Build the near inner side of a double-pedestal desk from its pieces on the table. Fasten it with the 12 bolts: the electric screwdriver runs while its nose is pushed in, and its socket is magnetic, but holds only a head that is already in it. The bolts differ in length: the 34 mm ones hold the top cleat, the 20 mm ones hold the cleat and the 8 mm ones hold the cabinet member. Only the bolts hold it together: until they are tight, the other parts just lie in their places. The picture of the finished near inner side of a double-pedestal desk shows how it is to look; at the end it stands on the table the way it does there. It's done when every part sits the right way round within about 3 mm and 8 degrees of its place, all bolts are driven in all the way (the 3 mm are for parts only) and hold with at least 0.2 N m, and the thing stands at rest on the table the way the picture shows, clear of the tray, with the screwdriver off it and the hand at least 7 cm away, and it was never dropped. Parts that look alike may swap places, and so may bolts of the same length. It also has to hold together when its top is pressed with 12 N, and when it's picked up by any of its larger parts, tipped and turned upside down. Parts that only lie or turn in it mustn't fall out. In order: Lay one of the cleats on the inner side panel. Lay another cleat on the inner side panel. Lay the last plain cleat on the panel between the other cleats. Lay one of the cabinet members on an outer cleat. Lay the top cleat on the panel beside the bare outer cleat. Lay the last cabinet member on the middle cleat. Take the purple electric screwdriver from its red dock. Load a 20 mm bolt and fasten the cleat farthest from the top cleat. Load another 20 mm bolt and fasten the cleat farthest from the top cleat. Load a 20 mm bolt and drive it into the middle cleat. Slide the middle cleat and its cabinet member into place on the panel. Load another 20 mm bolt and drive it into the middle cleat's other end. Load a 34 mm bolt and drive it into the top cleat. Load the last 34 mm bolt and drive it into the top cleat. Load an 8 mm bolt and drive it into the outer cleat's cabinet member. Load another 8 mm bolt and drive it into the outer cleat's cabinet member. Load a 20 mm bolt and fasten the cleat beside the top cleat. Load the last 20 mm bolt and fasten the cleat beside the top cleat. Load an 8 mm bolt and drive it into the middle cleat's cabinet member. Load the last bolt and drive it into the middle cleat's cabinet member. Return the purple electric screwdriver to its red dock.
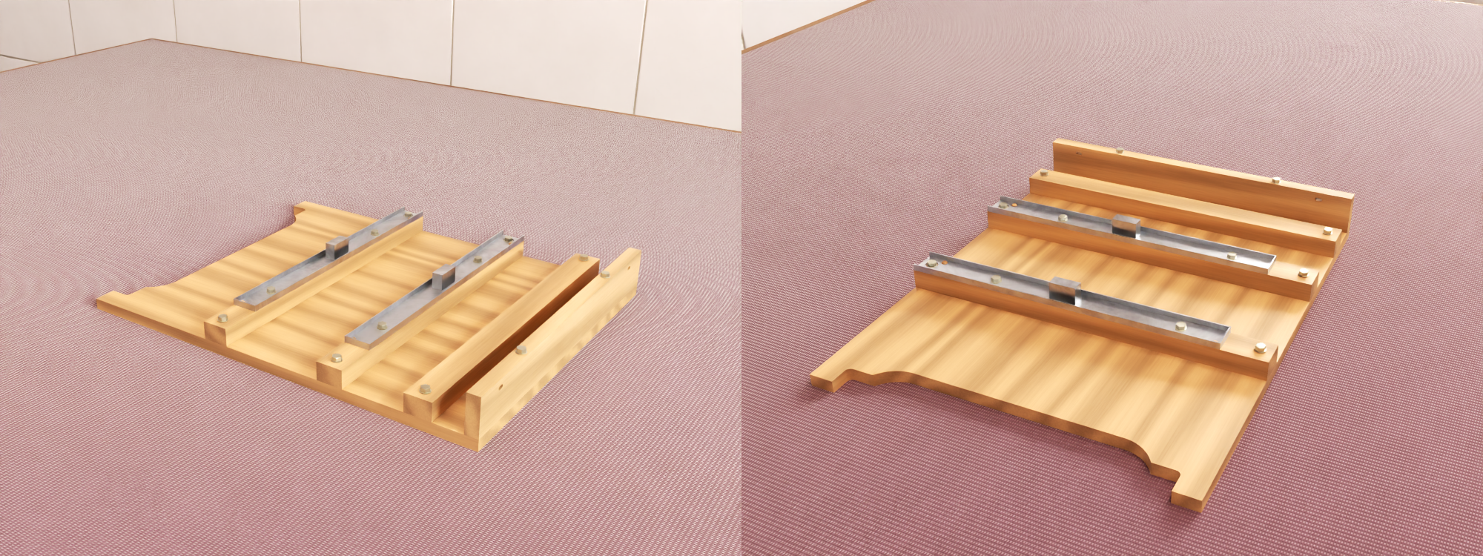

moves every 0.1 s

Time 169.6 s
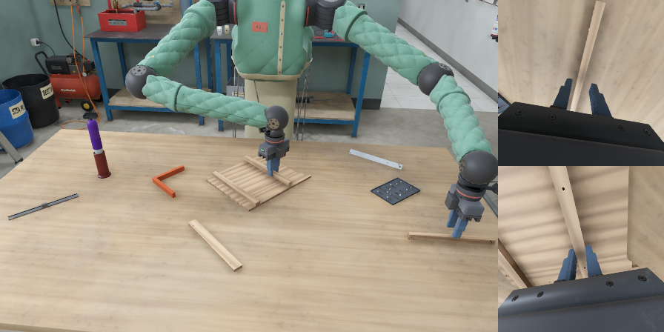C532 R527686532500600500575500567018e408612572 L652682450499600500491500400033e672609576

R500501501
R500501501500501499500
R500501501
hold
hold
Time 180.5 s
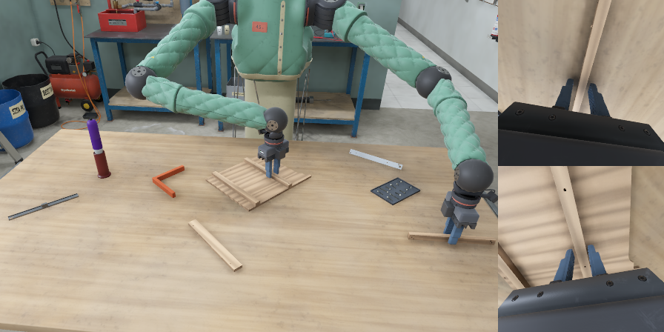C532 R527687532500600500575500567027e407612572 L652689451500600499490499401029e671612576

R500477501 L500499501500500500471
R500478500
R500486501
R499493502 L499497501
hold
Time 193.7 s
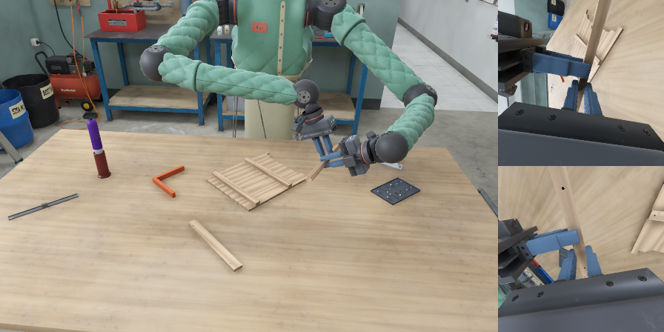C532 R568653505539589477424545547018e428590557 L563652497426550545542587474012e667631583

hold
hold
hold
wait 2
L500498501
L503496499
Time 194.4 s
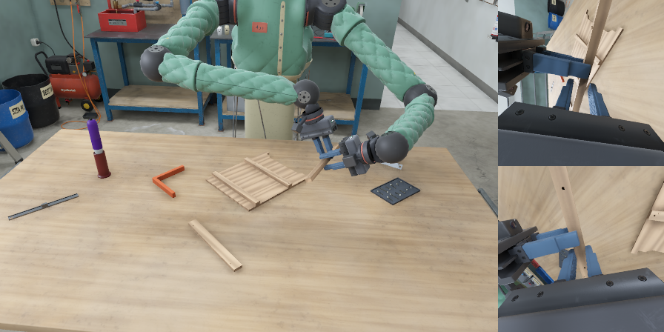C532 R568654505538590477424545547018e428590557 L563652497426550545542587474028e667631583

R499498502 L506494497
R497498503500499500500 L511492496499500500500
R493497504500497501500 L515491497497501499510
R485499506499494503500 L521493503493504499500
R476501509498490506500 L525497511488507499500
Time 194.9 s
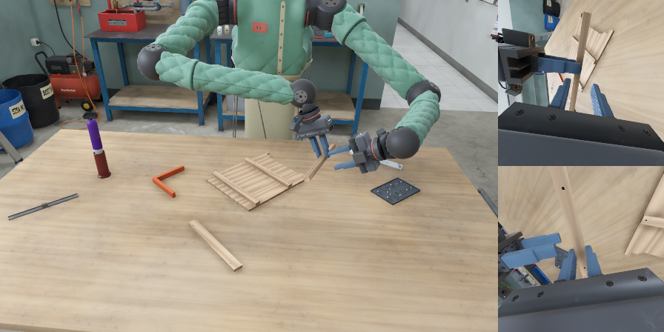C532 R564654506537590479420543542018e425589558 L572650496428553545542584466038e669628584

R465506513497484509500 L530503522483510498500e522491515
R457509516497480511500 L531509532479513497500
R450513519497476512500 L533514540475517496500
R447515520497474512500 L533516543474519495500
R446516519498474512500 L533516543475520495500
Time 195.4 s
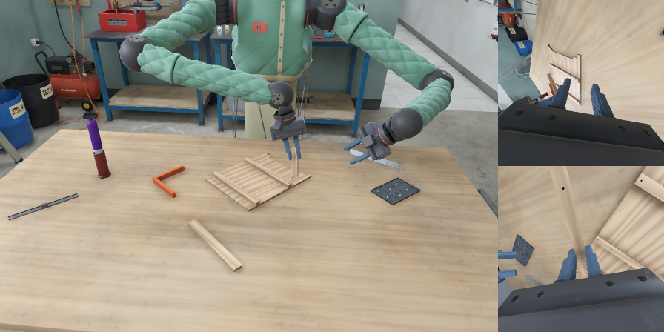C532 R540660515526596486404526503018e410584563 L589656514443574536531559425038e687623600

R446516519499474512500 L533516543476521494500
R446516518500473512500e477490511 L533516543478522493500
R446517518500472512500 L534515543479524493500
R447518519501473511500 L534514543480525492500
R448521518502473511500 L535514543481526491500
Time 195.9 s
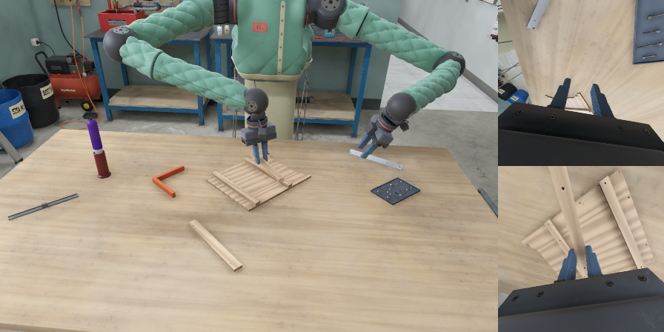C532 R515669523512599494408508461018e395579570 L605664534463590523502526403038e705611621

R456521516502477509500 L534513543483526490500
R464522513502481507500 L534515543484526489500
R475523510502486505500 L533516542485526489500
R483523506501491504500 L533517541487526489500
R491519503500496502500 L527517534490522490500
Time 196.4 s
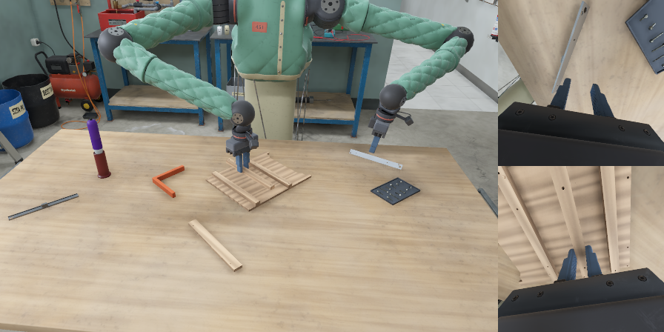C532 R498682529501600499425500434018e389580575 L624674558490599506454501411038e717592640

R496515501e506507497 L522518527492518491500
R499510500 L514517519495512493500
R500506500 L509514512497507496500
R499503501 L503511507499503498500
L501507503
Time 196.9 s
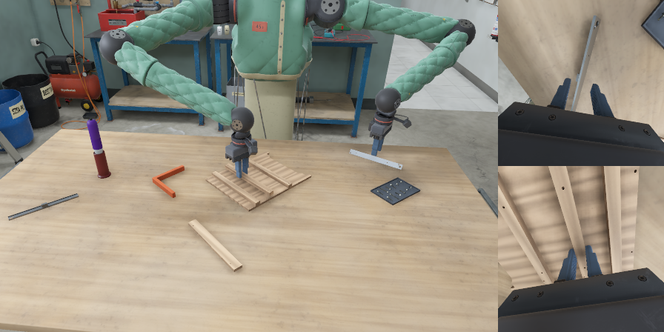C532 R498687529501600499425500434018e390582575 L630682565499600500441500420038e719585645

hold
hold
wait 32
R499499501
R499501501501500500500
R500502500
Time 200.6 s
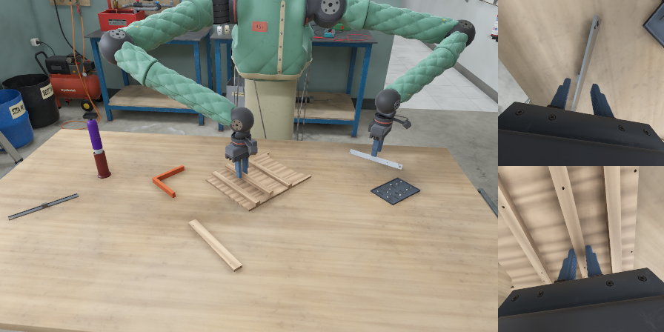C532 R498687529501600499425500434018e390582575 L630683565499600500441500419038e719586645

R500502500501499501500
R500501501
hold
hold
hold
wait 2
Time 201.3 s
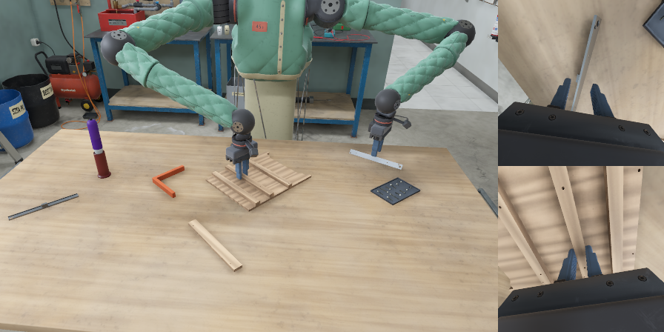C532 R498688529500600501426500433018e391583574 L630683565499600500441500419038e719586645

hold
hold
R499500501
R499503501500501500500
R499504502
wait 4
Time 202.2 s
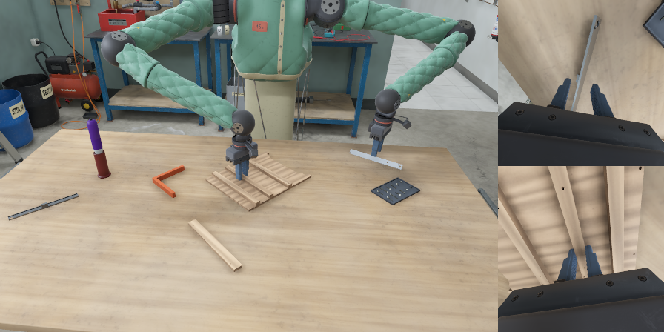C532 R498689529500600501425500434018e391583574 L630683565499600500441500419038e719586645

hold
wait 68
R499500501500500500515 L499500501500501500496
R499500501500500500509 L499503501
L500507501
L501511501
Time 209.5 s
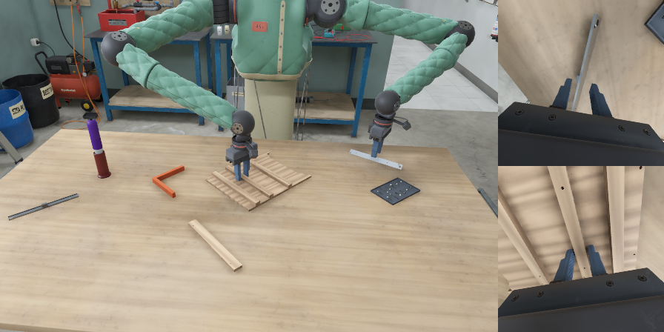C532 R498689529500600501425500434027e391584574 L630684565499600500440500420034e719587645

R499498501 L500513501
L500512502
R499496501 L500509502
R500494501 L500505501499500499500
R500488501
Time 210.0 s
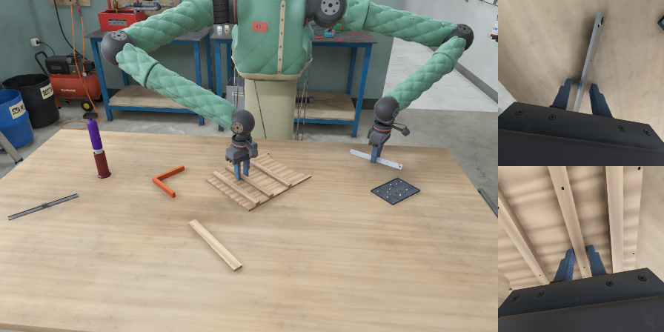C532 R498688529500600501425500434027e391583574 L630691565500600500440500420034e718590644

R499480501 L499500501
R499476501 L499499501500500500466
R499480501
R499487502
hold
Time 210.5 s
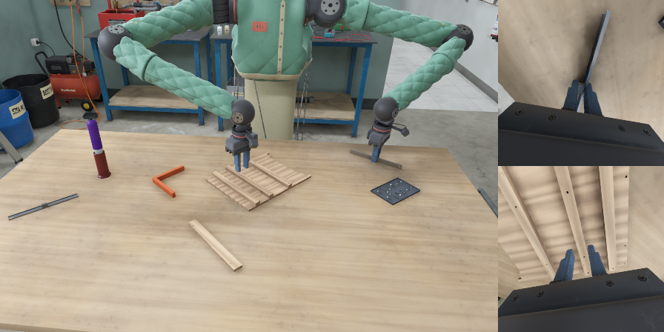C532 R498679529500600501425500434027e389579575 L630691565500600500440500420012e718590644

hold
hold
hold
hold
hold
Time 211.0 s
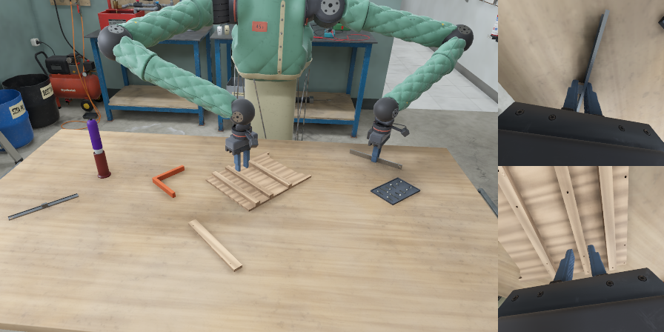C532 R498679529500600501425500434027e389578575 L630691565500600500440500420012e718590644

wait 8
R500497501 L499497501
R500494500 L499494501
R501489501499501499500 L499490501500499500500
R505484502499504499500 L498484500501498501500
R512479503498509498514 L495477498503497501500
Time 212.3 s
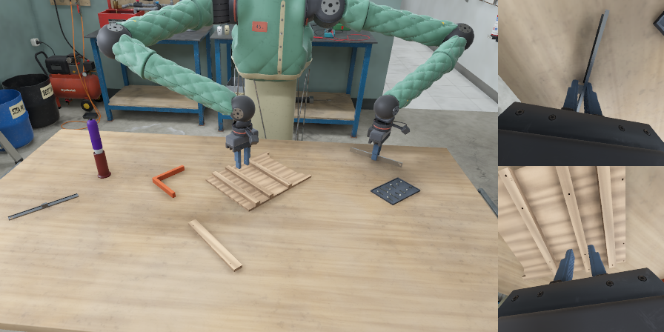C532 R499675529500600500423500436027e389577575 L630687565499600500441500419012e718588644

R523475504496516496500 L491470496505493502500
R533474506495523495500e514497490 L485466493509489504500
R543474506494529493500 L478464490513485506500e492518479
R550474507494534491500 L470466486516481507500
R552474508494536489500 L464469482518478506500
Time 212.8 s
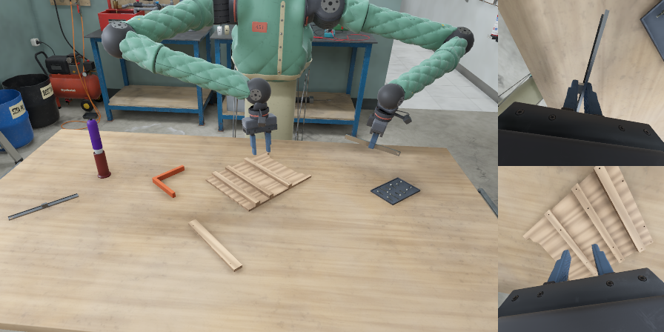C532 R515664531507599490405504468041e395576570 L622673561491599515457509410012e716593637

R551475508495535488500 L459476480520479505500
R552475508496536486500 L455481478521479504500
R553475509496536485500 L453486476521479503500
R552475509497535484500 L453490476522480502500
R554474509498534483500 L451490475524480501500e459537452
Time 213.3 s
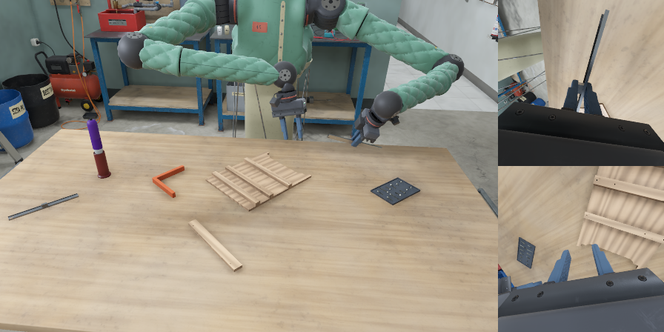C532 R543652535518595474408526530041e410583563 L601663549473587542491541409012e701615616

R551476508498532483500 L452490474524481500500
R547481506499529484500 L453487473524482498500
R539489503499524486500 L455486475524484497500
R529496500499517489500 L458485477523486497500
R518502499500510493500 L464487481520489498500
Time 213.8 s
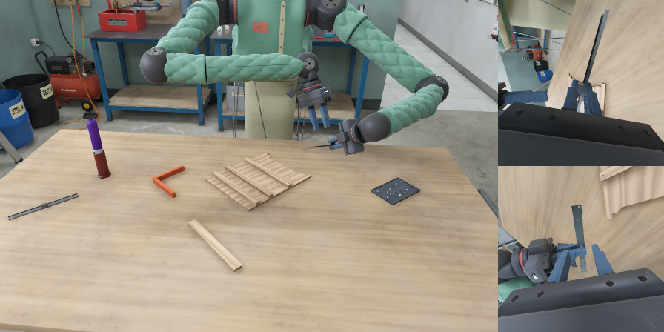C532 R569643537527587460447548570041e428594558 L575657534457561567520578441012e680628594

R509505497500504497500 L473489486515492498500
R505506498 L481491491511494498500
R502504500 L489493495506496499500
L495496498
hold
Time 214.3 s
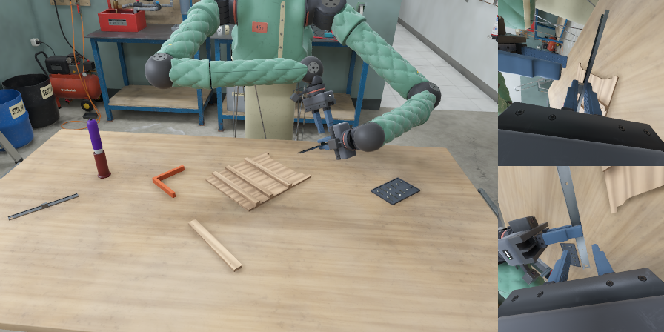C532 R572646535528587459451550572041e431597558 L566653529452550572527587458012e672631588

L499499501500500500500
hold
hold
L500498501
hold
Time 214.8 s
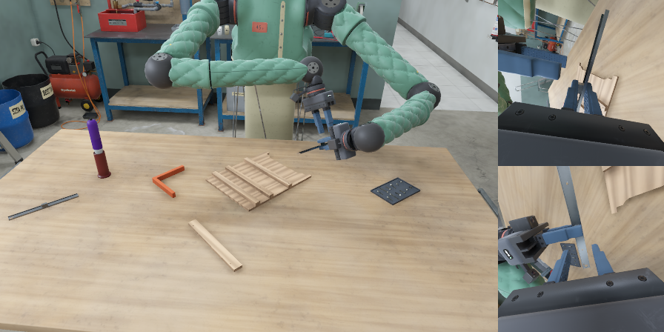C532 R572646535528587459451550571041e430597558 L566653528452550572527587458012e672631588

hold
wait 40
R500500500500501500500
R501503498
R502508496501501501500
R503513494502502502500
